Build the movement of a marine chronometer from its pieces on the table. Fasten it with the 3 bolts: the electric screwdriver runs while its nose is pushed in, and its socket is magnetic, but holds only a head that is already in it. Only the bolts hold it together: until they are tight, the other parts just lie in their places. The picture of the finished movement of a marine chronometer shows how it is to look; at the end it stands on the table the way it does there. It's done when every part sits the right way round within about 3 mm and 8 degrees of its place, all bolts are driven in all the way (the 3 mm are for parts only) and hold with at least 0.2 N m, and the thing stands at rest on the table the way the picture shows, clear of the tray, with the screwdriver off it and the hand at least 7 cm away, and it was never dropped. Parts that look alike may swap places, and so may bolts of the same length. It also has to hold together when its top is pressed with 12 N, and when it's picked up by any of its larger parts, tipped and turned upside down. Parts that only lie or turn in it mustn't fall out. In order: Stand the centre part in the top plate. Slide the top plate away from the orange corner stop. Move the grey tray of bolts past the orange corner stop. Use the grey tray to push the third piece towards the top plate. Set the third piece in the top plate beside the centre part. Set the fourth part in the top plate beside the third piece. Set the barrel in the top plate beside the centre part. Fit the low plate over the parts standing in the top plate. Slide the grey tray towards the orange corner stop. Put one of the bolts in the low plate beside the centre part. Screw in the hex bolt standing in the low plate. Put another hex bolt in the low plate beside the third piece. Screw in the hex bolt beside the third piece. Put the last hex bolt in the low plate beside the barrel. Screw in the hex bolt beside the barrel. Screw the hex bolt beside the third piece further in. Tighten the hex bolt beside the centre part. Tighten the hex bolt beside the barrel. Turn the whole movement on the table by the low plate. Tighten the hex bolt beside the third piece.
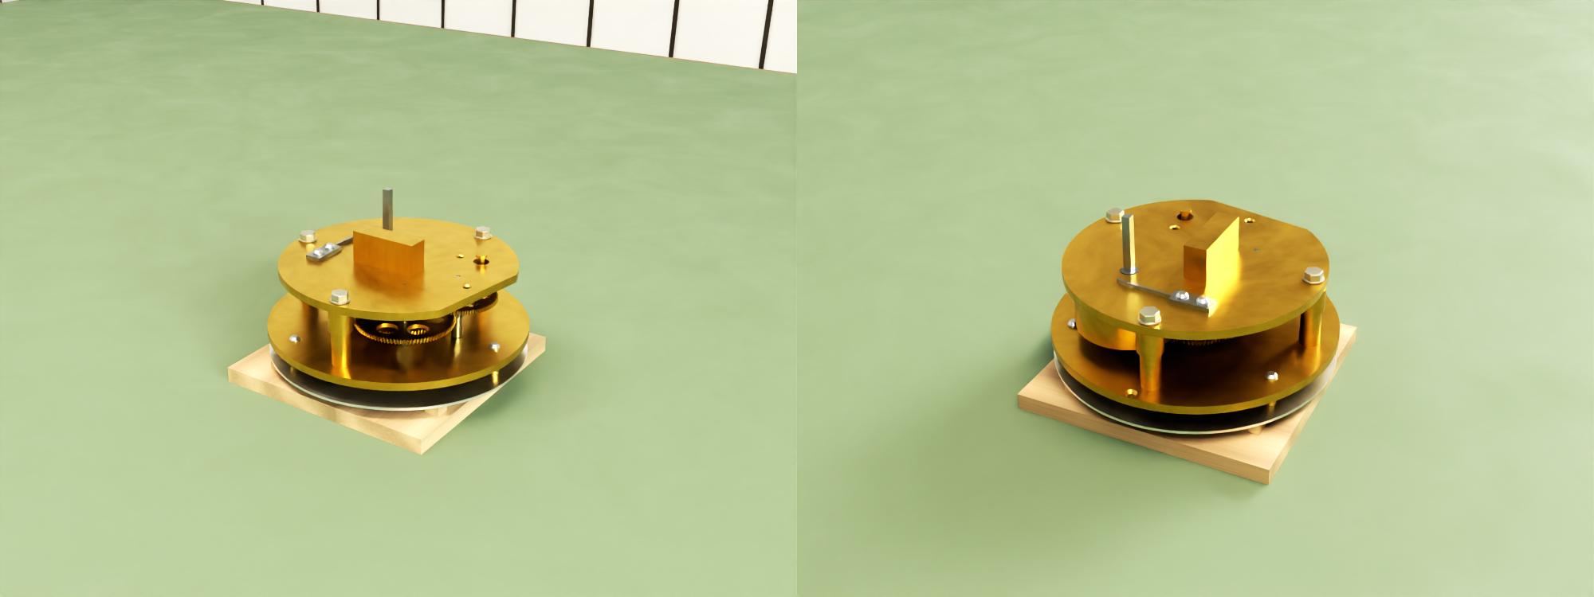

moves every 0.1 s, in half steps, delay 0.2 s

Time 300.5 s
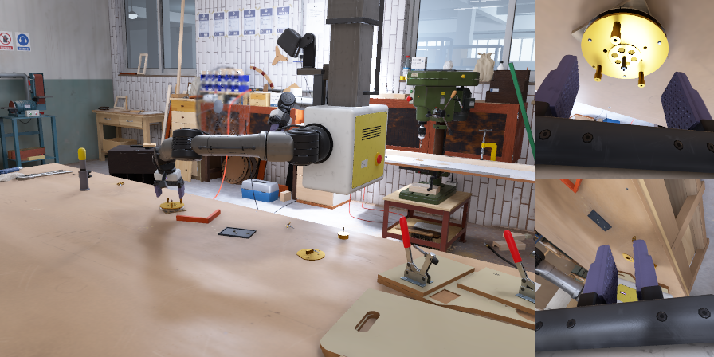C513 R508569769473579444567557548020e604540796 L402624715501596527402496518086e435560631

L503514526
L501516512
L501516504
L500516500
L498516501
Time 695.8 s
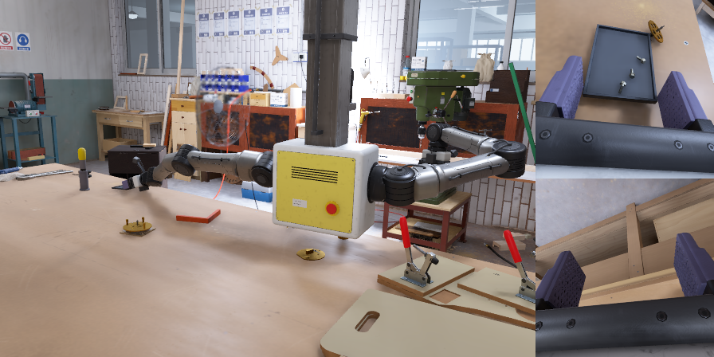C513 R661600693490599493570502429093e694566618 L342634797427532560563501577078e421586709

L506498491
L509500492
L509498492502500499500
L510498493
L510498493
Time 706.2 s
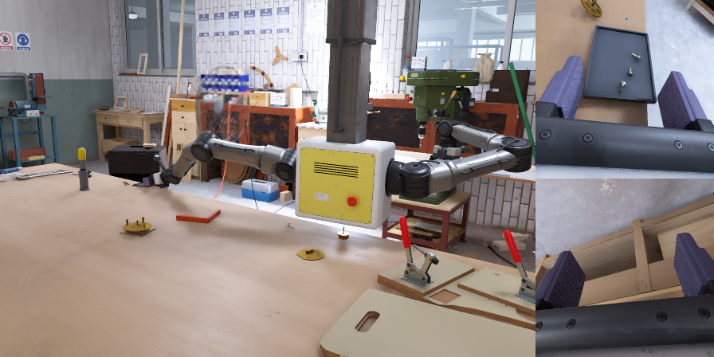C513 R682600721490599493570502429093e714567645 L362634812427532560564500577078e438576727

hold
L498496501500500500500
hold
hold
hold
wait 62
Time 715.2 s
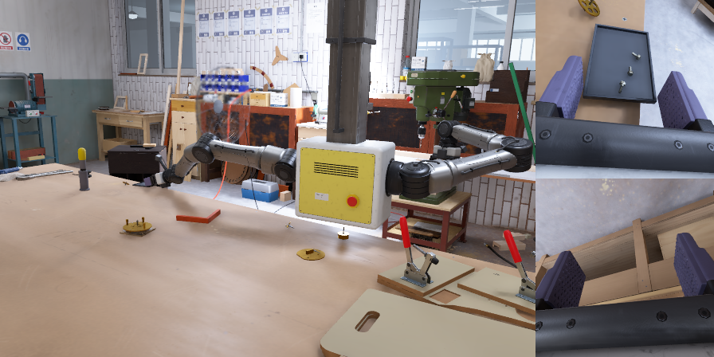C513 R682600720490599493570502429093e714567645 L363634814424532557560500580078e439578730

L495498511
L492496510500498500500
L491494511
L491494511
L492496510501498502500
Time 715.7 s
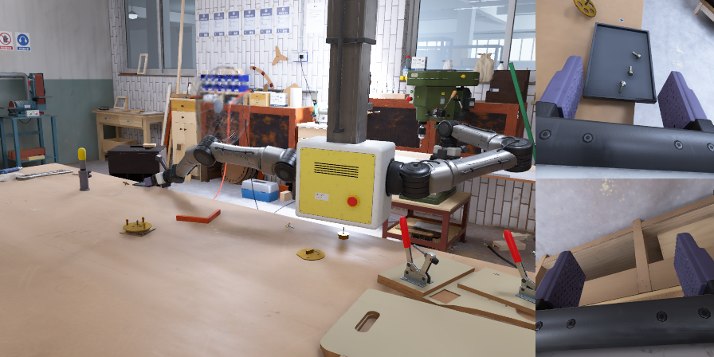C513 R682600720490599493570502429093e714567645 L362635817423533555559500581078e440581732

L493496507
L493496507501498502500
L490496507
L490496507500498500500
L490496507
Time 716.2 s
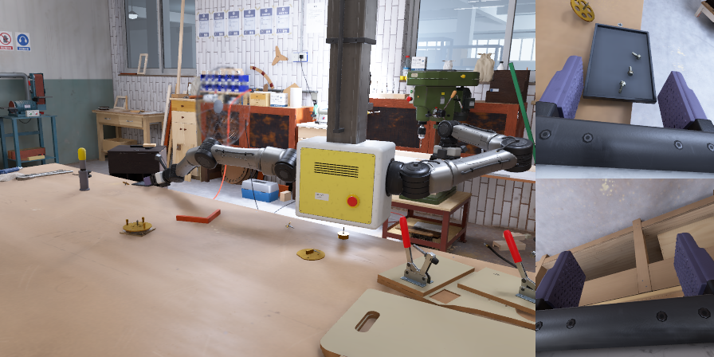C513 R682600720490599493570502429093e714567645 L361635819422532554557500582078e441584734

L490496507
L490496507
L487496506
L487496506
L490496507
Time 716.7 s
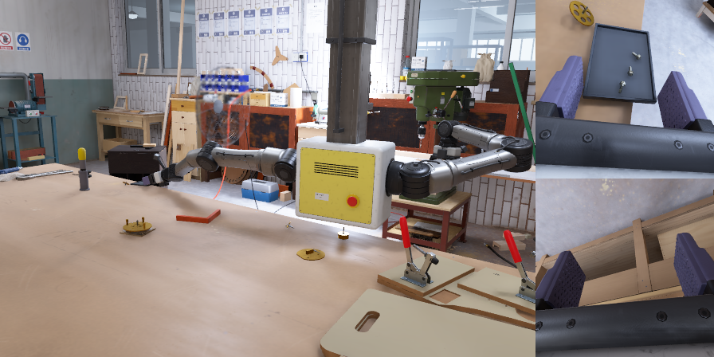C513 R682600721490599493570502429093e714567645 L359634820422533554557500582078e442587736

L489496505
L489496505501500502500
L489496505
L489496505
L489498508
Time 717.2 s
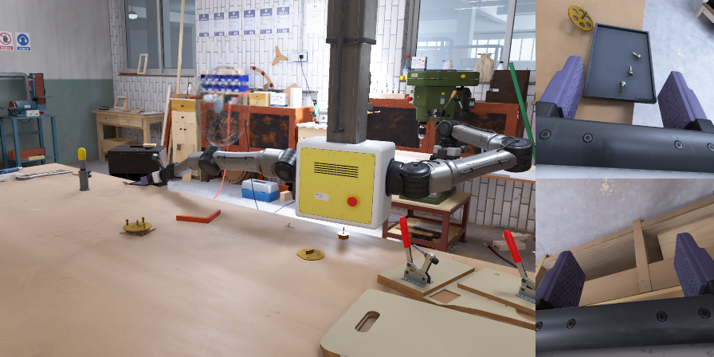C513 R682600721490599493570502429093e714567645 L356634821422532554557500582078e443592738

L490496507
L495504506500500500460
L499506503500500500460
L503500498500500500460
L501494497500500500460
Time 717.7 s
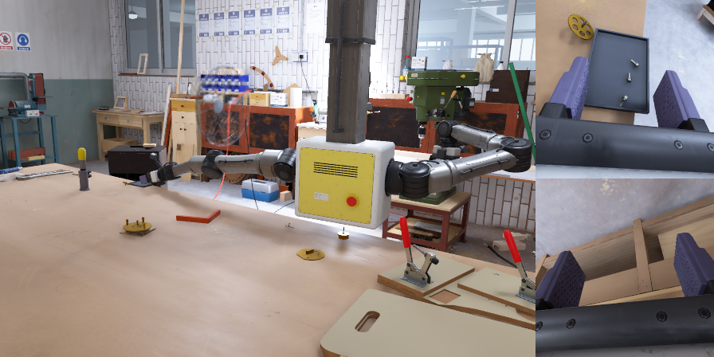C513 R682600721490599493570502429093e714567645 L354634822422532554557500582068e446597741

L497496499500500500460
L498500501500500500460
L502500499500500500463
hold
hold
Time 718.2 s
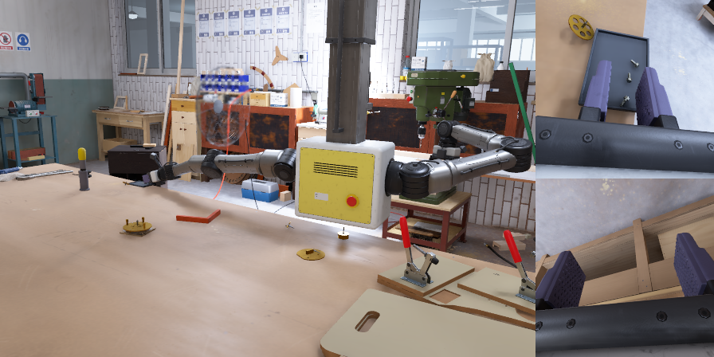C513 R682600721490599493570502429093e714567645 L354634822422532554557500582024e446597741

hold
hold
hold
hold
hold
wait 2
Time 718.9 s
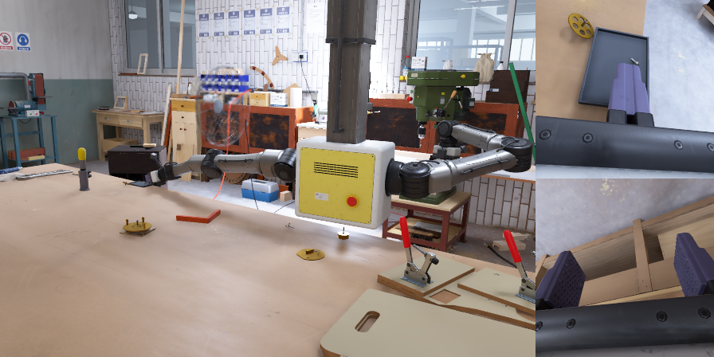C513 R682600721490599493570502429093e714567645 L354634822422532554557500582000e446596741

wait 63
L500500500500500500540
L500500500500500500540
L500500500500500500540
L500500500500500500540
L500500500500500500540
L500500500500500500540
L500500500500500500540
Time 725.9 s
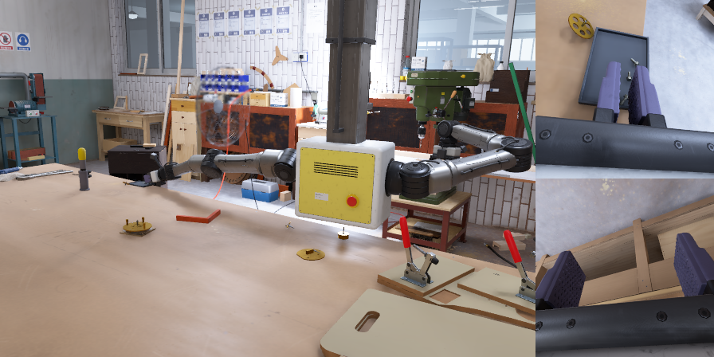C513 R682600721490599493570502429093e714567645 L354634822422532554557500582017e446596741

L500500500500500500540
L500500500500500500540
L500500500500500500539
hold
hold
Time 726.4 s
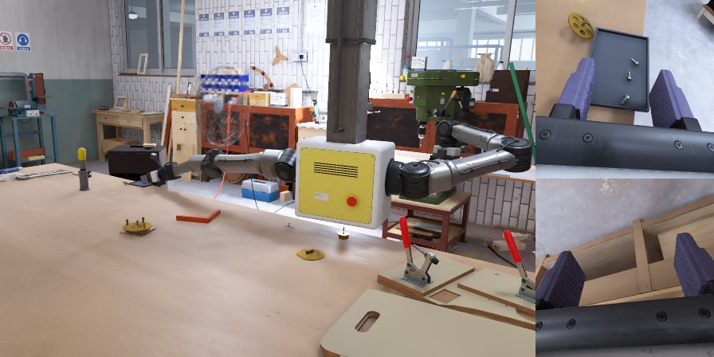C513 R682600721490599493570502429093e714567645 L354634822422532554557500582058e446596741

hold
hold
hold
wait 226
L500502500499500498500
L501504497498502497500
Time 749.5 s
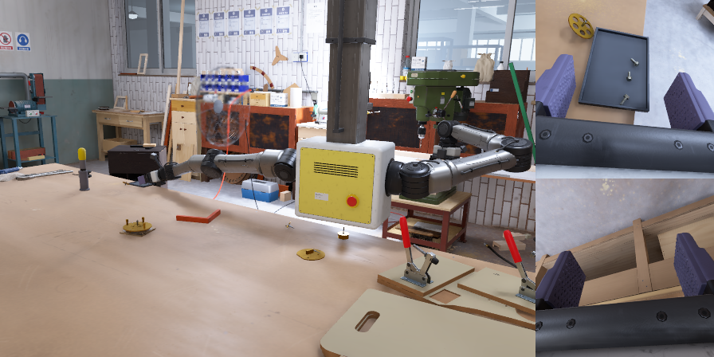C513 R682600721490599493570502429093e714567645 L354634822422532554557500582092e446596741

L499506496497502495500
L498506494497502495500
L498506497
L499506498498500497500
L500508500
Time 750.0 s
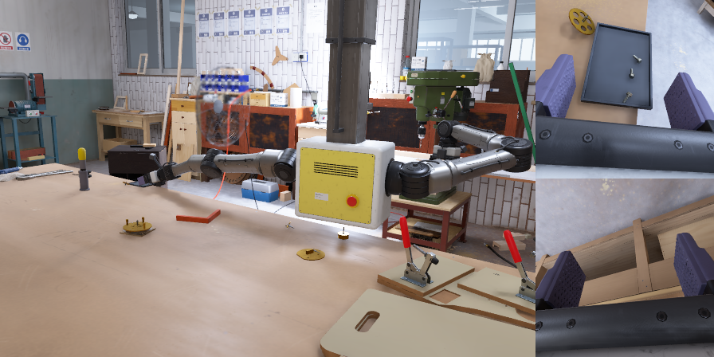C513 R682600721490599493570502429093e714567645 L354635821424535554558500581092e445596740

L500506500499500498500
L501506502499500498500
L500504500
L500506500499500498500
L497506499
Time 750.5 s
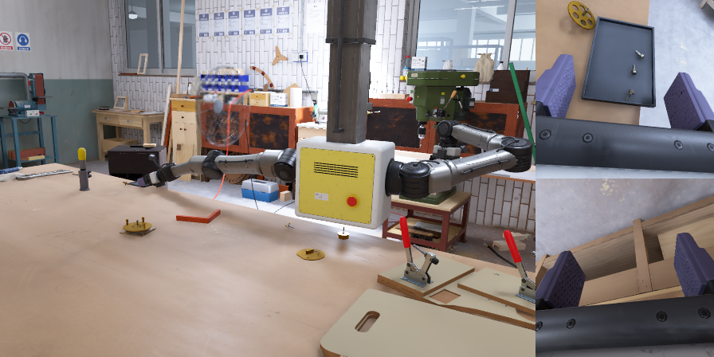C513 R682600721490599493570502429093e714567645 L354636821425538554558500581092e446598742

hold
hold
hold
L500500500
hold
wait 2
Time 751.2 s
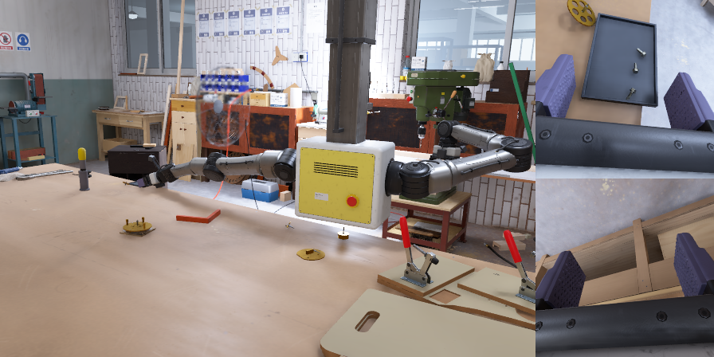C513 R682600721490599493570502429093e714567645 L354637821425539554558500581092e448600743

hold
hold
hold
hold
hold
hold
hold
hold
hold
L500500500500500500460
L500500500500500500460
L500500500500500500460
hold
L500500500500500500460
L500500500500500500460
L500500500500500500490
L500500500500500500490
L500500500500500500490
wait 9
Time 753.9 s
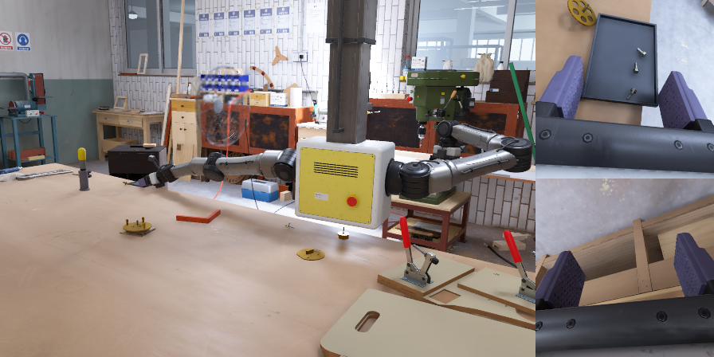C513 R682600721490599493570502429093e714567645 L354637821425539554558500581078e448600743

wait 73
L499496503501500502500
L498492501502500503500
L500488500503500505500
L499486498505500507500
L496484498505500507500
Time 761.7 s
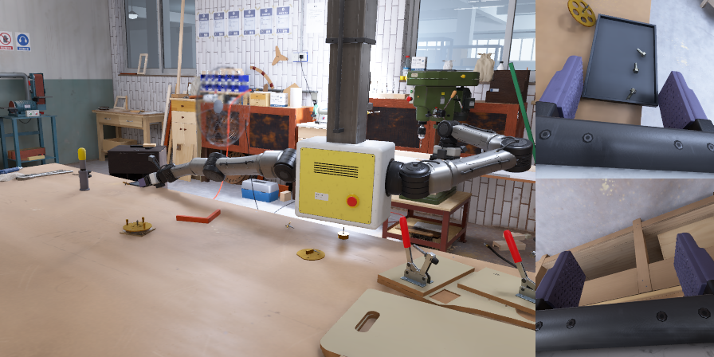C513 R682600721490599493570502429093e714567645 L354637821424537554558500581078e448600743

L493488497503498505500
L492490496501494502500
L491492494501490502500
L488492494501490502500
L489494495501492502500
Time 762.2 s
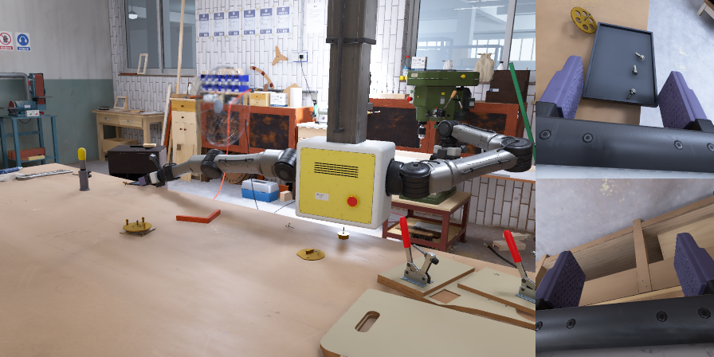C513 R682600721490599493570502429093e714567645 L354635821423534554558500582078e445596740

L491496494
L493498493500496500500
L490496490500496500500
L490496490
L489496488500494500500
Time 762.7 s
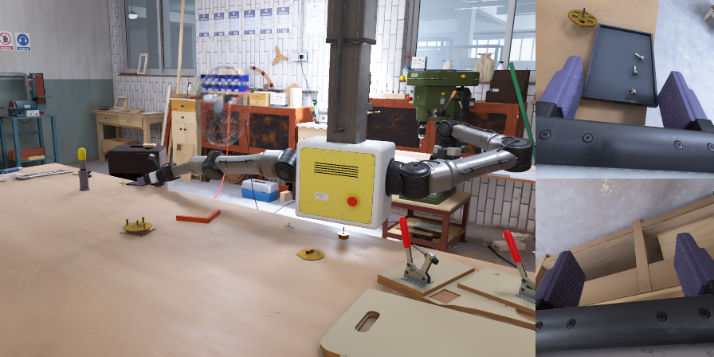C513 R682600721490599493570502429093e714567645 L352635819420533550553500585078e446598741

L490496490500494500500
L493496493501494502500
L494498495501494502500
hold
hold
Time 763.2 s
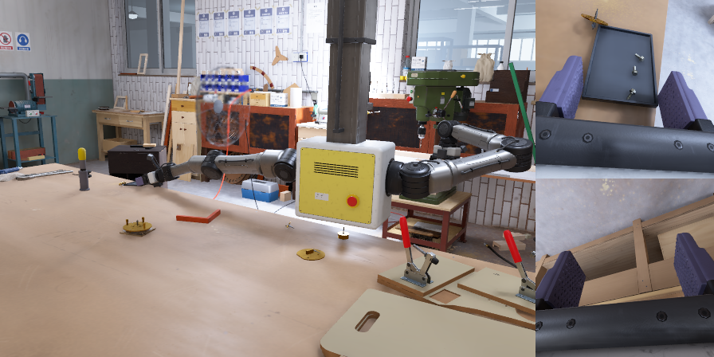C513 R682600721490599493570502429093e714567645 L351635817419533548551500586078e446597741

hold
L496496498
hold
hold
hold
hold
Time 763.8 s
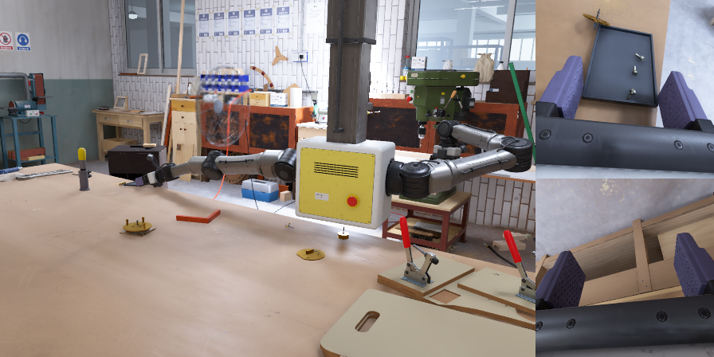C513 R682600721490599493570502429093e714567645 L350635817418533547550500587078e446598741

hold
hold
hold
hold
hold
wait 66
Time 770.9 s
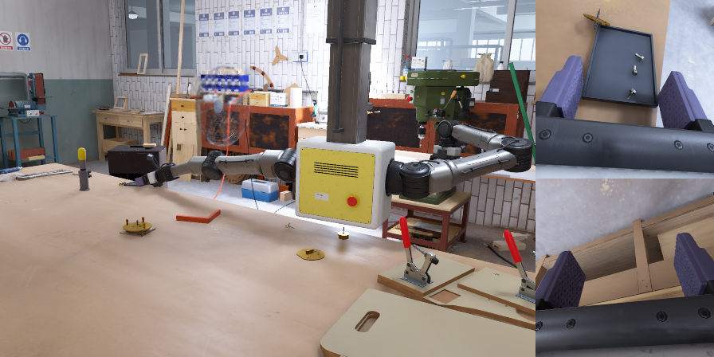C513 R682600721490599493570502429093e714567645 L350635817418533547550500587078e446598741

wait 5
L496496498498502501500
L498496497498504501500
L497498495499506503500
L497500495501508502500
L497500495498506501500
L496498498497504499500
L494498499
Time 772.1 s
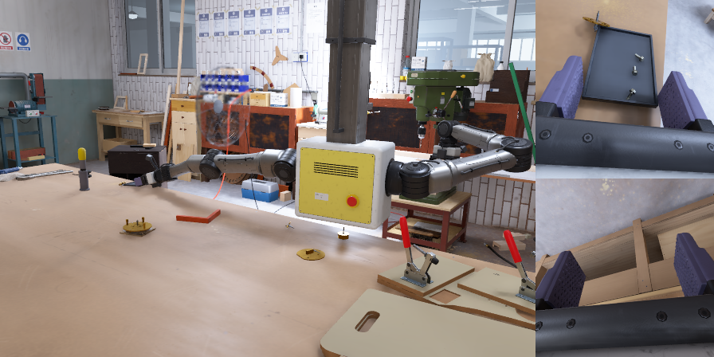C513 R682600721490599493570502429093e714567645 L350635816420532551554500584078e445596739

L493498500500502500500
hold
hold
L497496502498500501500
hold
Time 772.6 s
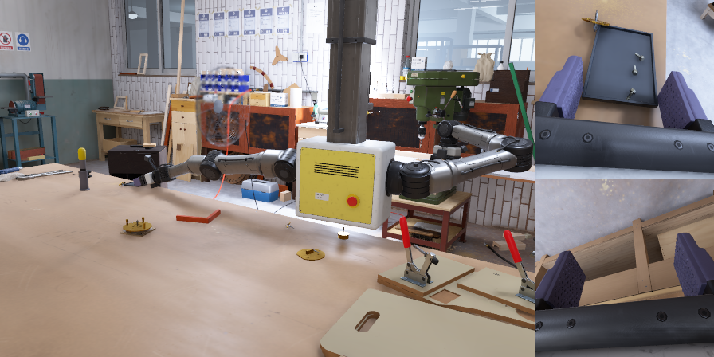C513 R682600720490599493570502429093e714567645 L349635815422533553556500583078e445597739

hold
hold
hold
hold
hold
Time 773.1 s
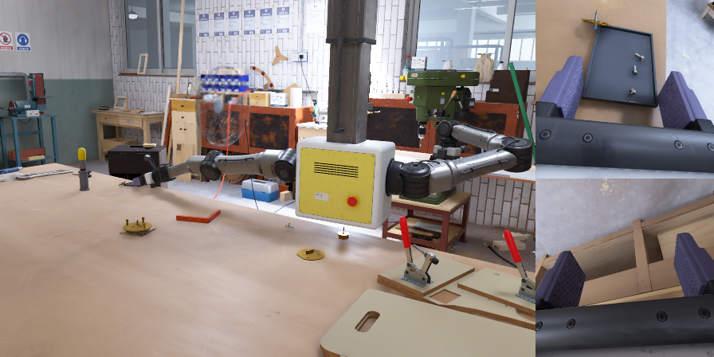C513 R682600721490599493570502429093e714567645 L349635815422533553557500582078e445598740

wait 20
L496496498
L494496495
L492496491
L492496489
L492498489499496503500
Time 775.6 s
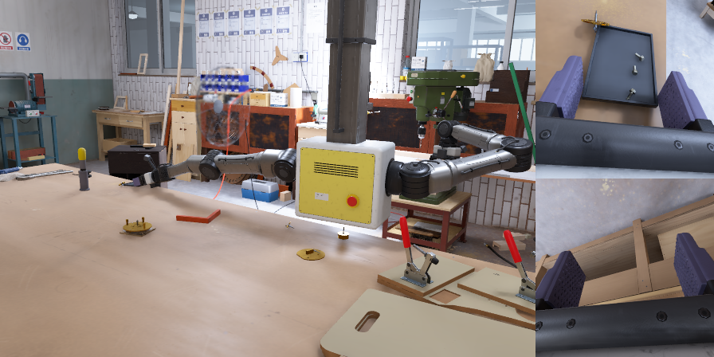C513 R682600721490599493570502429093e714567645 L349635815423533554557500582078e445597739

L490496490
L490496490
L492496491
L490496490498496501500
L492496489
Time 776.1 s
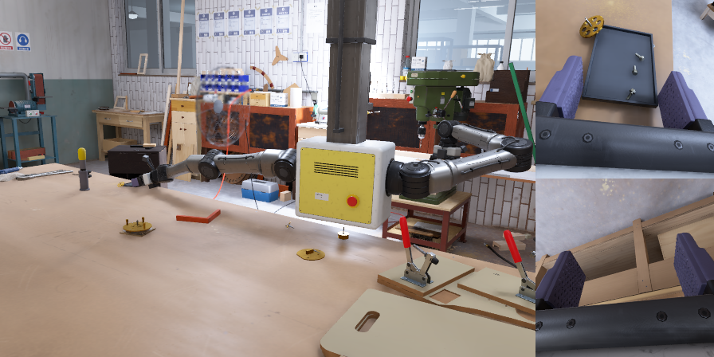C513 R682600721490599493570502429093e714567645 L347635813422533554557500582078e444596738

L493496490
hold
hold
hold
hold
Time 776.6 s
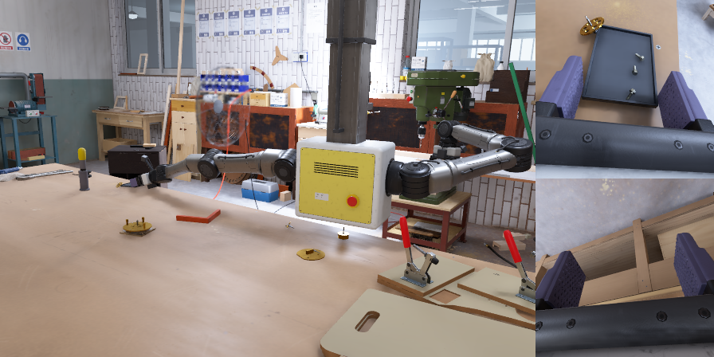C513 R682600721490599493570502429093e714567645 L346635811422533553556500583078e443595738

hold
hold
hold
hold
hold
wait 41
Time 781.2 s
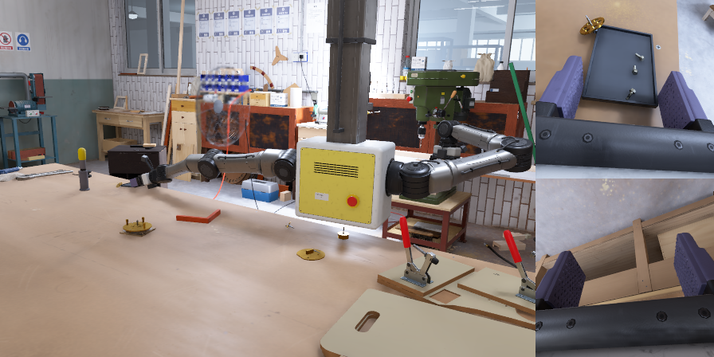C513 R682600721490599493570502429093e714567645 L346635811422533553556500583078e443596738

hold
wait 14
L497498499498498501500
L496496498498494501500
L494496495498490501500
L491496494498488501500
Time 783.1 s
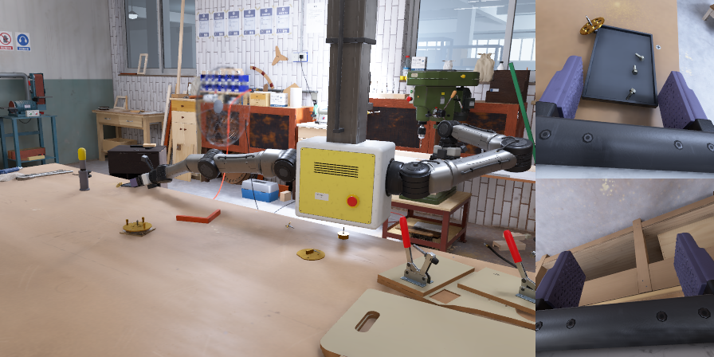C513 R682600721490599493570502429093e714567645 L346635811422533553556500583078e444596738

L489496491498488501500
L489496488498490501500
L488496486498490504500
L489496488499492503500
L493496490500492500500
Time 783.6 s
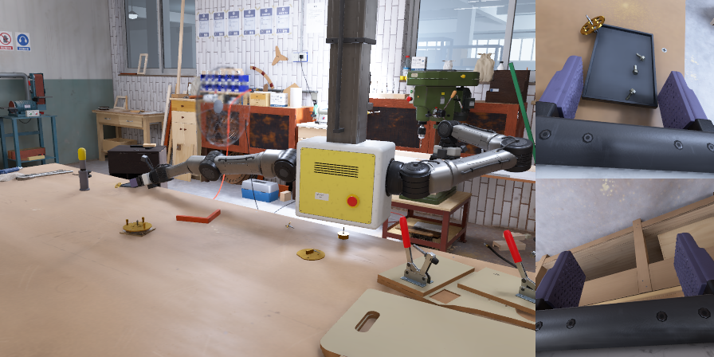C513 R682600721490599493570502429093e714567645 L345635810418533547550500587078e445598739

L492494488498492501500
L490496485497492502500
L490496485498492501500
L491498487498492501500
L494498487498492501500
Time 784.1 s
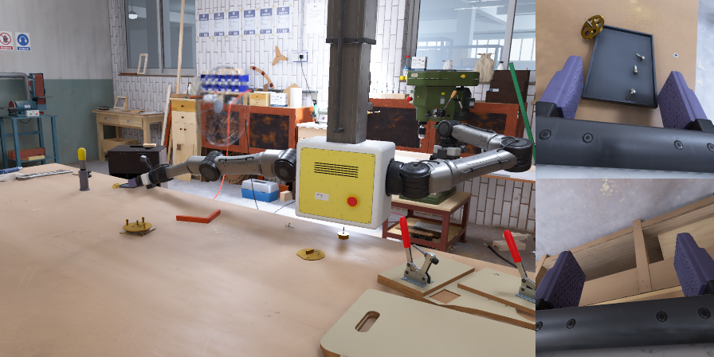C513 R682600721490599493570502429093e714567645 L343635807416533542545501589078e445598739

L493498486498492501500
L491496484498492501500
L490496485498492501500
L491496487498492501500
L494498487500492500500
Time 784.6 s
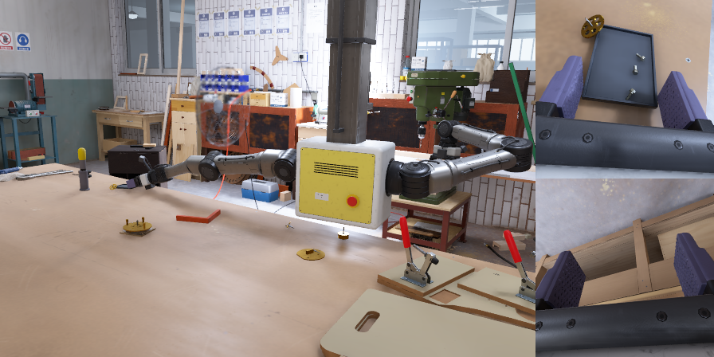C513 R682600721490599493570502429093e714567645 L342635804413533537540501592078e444598738

L494498487499492503500
L493498486
L494496487498496501500
L495496486
L495496486
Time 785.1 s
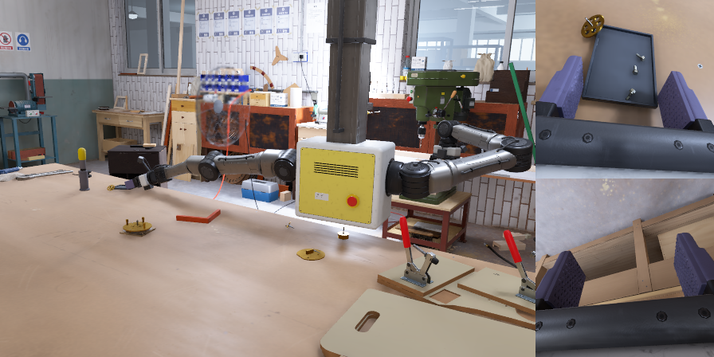C513 R682600721490599493570502429093e714567645 L340635801411532533535501594078e444598738

L495496486
L495496486
L495498486
L497498485
L497498485
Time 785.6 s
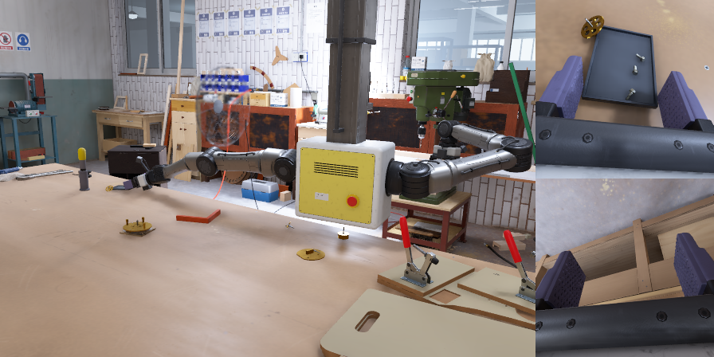C513 R682600721490599493570502429093e714567645 L339634798411533533535500594078e442593736

L495498486
L495498489
L495498486
L497498485
L496496488
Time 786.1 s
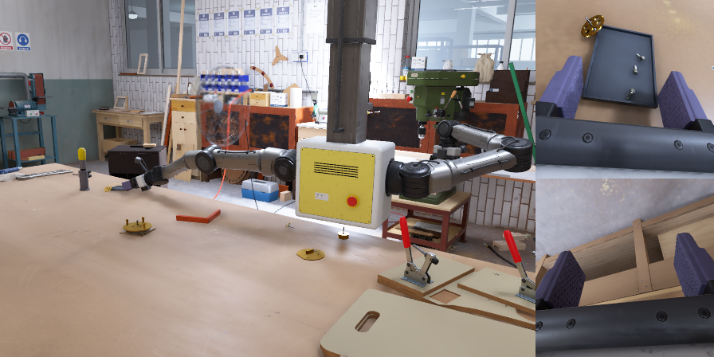C513 R682600721490599493570502429093e714567645 L338635795412533533535500594078e441590735

hold
hold
hold
hold
hold
